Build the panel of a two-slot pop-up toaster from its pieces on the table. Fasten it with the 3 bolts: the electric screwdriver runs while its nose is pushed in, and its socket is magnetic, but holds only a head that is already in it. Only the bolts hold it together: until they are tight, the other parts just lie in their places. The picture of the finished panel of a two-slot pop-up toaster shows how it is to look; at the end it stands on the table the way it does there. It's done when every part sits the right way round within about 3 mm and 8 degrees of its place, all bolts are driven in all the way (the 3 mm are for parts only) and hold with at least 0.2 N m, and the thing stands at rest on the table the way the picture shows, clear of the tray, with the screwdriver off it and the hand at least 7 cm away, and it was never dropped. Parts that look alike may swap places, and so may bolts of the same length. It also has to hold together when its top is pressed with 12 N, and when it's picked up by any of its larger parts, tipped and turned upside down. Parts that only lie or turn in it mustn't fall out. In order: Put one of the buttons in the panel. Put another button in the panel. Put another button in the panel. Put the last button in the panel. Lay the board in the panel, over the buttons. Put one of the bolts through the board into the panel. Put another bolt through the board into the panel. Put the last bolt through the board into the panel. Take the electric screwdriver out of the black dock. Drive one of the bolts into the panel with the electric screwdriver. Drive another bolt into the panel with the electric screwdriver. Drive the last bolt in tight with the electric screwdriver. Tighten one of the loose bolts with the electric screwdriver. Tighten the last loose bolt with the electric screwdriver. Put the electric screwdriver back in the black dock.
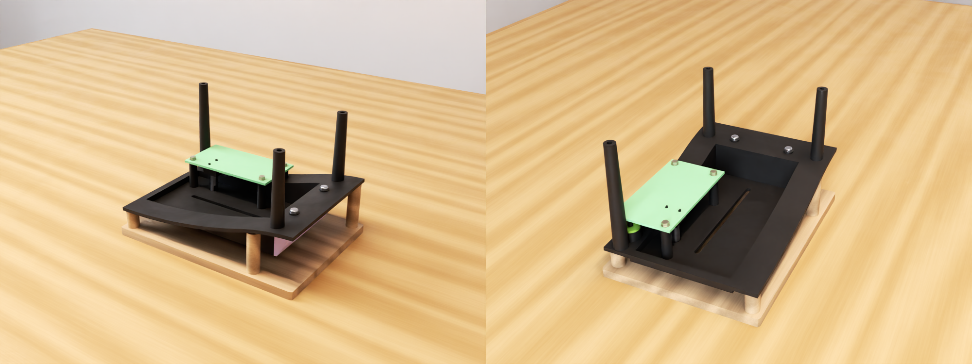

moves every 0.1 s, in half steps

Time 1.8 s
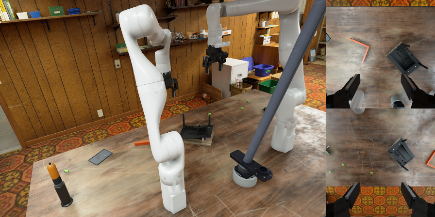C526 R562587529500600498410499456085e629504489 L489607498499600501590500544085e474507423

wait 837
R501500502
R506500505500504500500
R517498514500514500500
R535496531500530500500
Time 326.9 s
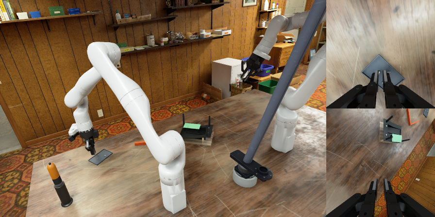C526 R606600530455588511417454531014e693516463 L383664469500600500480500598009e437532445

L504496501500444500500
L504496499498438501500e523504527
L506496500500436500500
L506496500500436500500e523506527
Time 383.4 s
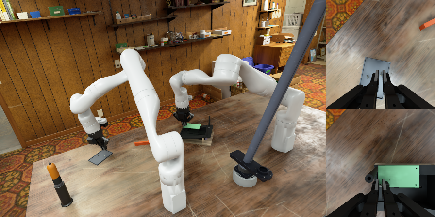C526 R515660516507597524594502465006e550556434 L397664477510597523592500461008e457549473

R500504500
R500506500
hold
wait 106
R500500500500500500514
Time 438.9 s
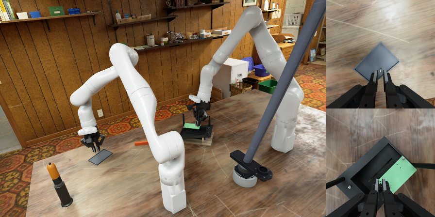C526 R532657506476596490458499591006e599517506 L387664474500600499402500481012e450539463

R498508499
R498508499
R500506500
R500502500
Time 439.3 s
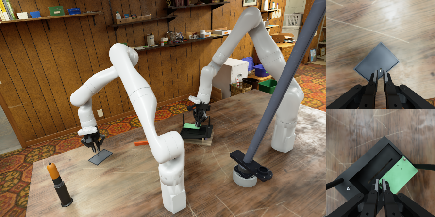C526 R532658506476596490458499591006e598518507 L387664474500600499402500481012e450539463

hold
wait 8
R500502500
R500504500
R502506499
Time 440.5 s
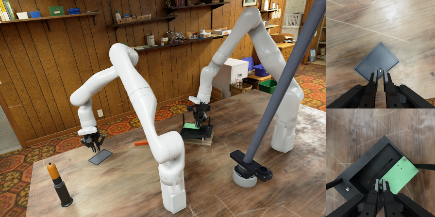C526 R532659506476596490458499591006e598518507 L387664474500600499402500481012e450539463

R502506499
R500506500
R500506500
hold
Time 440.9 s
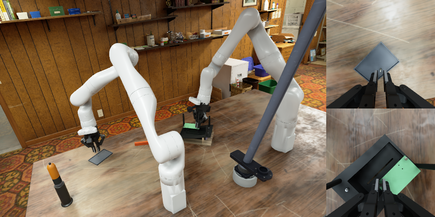C526 R532660506476596490458499591006e597518508 L387664474500600499402500481012e450539463

R500502500
hold
hold
hold
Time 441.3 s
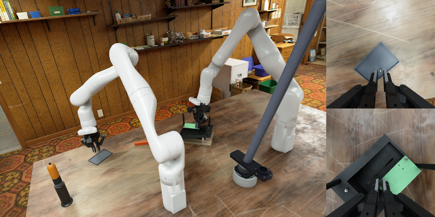C526 R532661506476596490458499591006e597519508 L387664474500600499402500481012e450539463

hold
hold
hold
hold
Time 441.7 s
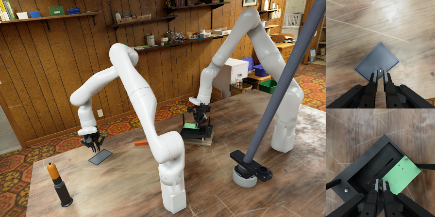C526 R532661506476596490458499591006e597519508 L387664474500600499402500481012e450539463

hold
hold
hold
hold
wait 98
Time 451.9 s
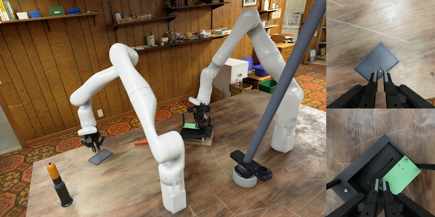C526 R532661506476596490458499591006e597519508 L387664474500600499402500481012e450539463

R500500500501500498515
R500500500501500498506
R500500500500500500500
hold
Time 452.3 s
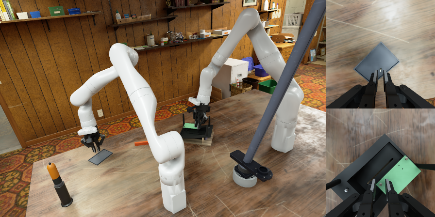C526 R532661506476597490458499591015e596518507 L387664474500600499402500481012e450539463

hold
hold
hold
R499496498 L500504500
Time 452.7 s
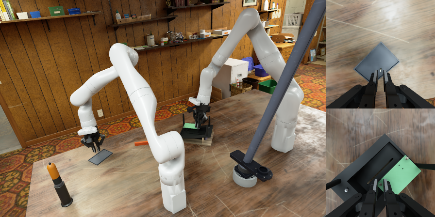C526 R532661506476597490458499591012e596518507 L387664474500600499402500481012e450539463

R498490499 L499510498500504500500
R498476501 L499524498500510500500
R500466500 L499532498500512500500
R500468500 L499530498500510500500
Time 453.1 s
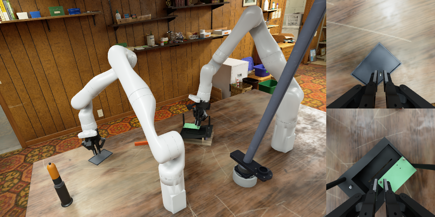C526 R532655506476597490458499591012e599516505 L387669473501600499401501487012e448541463

R498480501 L499522498
L498516501500502500500
L500512500
L500508500
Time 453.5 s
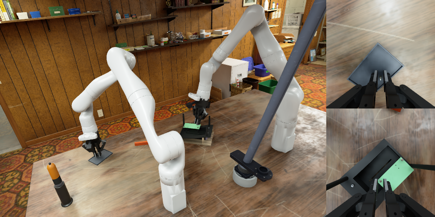C526 R532654506476597490458499591012e601515504 L387672473501600499401500489012e446543464

L500506500
hold
L500504500
hold
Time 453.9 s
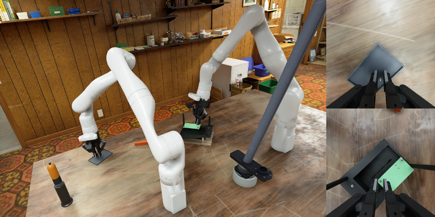C526 R532654506476597490458499591012e600515504 L387673473501600499401500489012e446543464

hold
hold
hold
hold
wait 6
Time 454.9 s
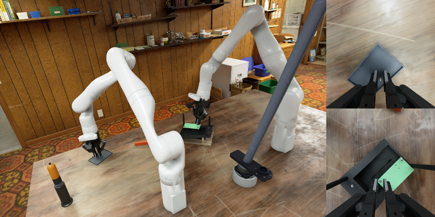C526 R532654506476597490458499591012e600515504 L387673473501600499401500489012e446543464

hold
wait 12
L500504500500500500494
L500504500500500500494
L500504500500500500489
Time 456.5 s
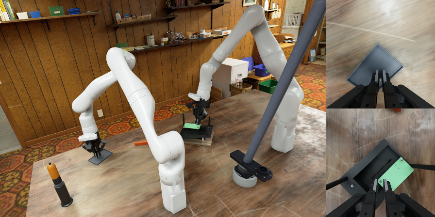C526 R532654506476597490458499591012e600515504 L387673473500600499401500489006e446543464

hold
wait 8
L502502499
L504500499
L508498493
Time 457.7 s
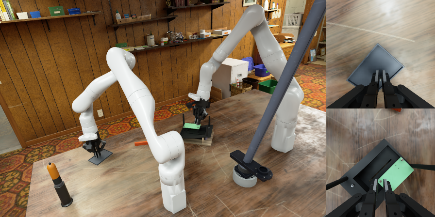C526 R532654506476597490458499591012e600515504 L387673473500600499401500489006e446543464

L515496487
L516498485
L510500491
L505504496
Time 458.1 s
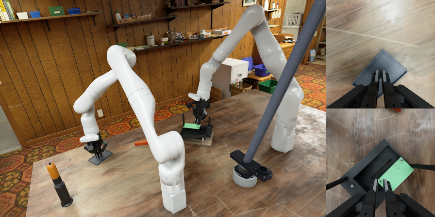C526 R532654506476597490458499591012e600515504 L390673471500600499401500489006e447541462

hold
hold
hold
L499500498
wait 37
L500500500500500500515
L500500500500500500506
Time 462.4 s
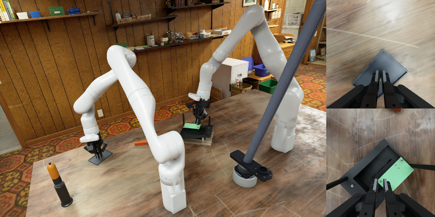C526 R532654506476597490458499591012e600515504 L390673470500600499401500489006e447541462

hold
hold
hold
L500498500
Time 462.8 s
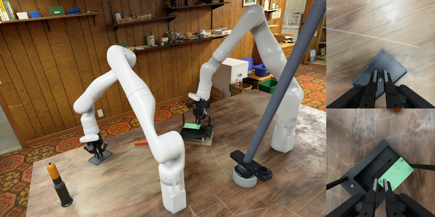C526 R532654506476597490458499591012e600515504 L390673470500600499401500489012e447541462

L500496500
L501490502502492499500
L501484502502478501500
L498484501504462501500
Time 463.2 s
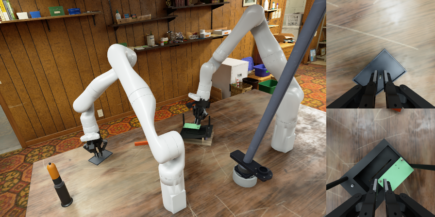C526 R532654506476597490458499591012e600515504 L390670471500600501402500478012e448539462

L499488502504450499500e513502509
L498492501506440498500
L504494505506438498500
L498494501506438498500e511504509
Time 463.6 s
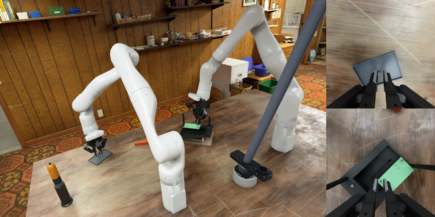C526 R532654506476597490458499591012e600515504 L390668471500600505421503439012e451540463

L499494504508438498497
L501496502507438496506
L501494502507438496500
L499494502507438494500e510508512
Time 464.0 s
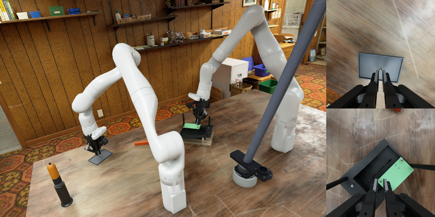C526 R532654506476597490458499591012e600515504 L390667472500599510456509410008e453540465

L501494502507438494500
L501496502507438494500
L499496504508440491500
L497494505508440491500
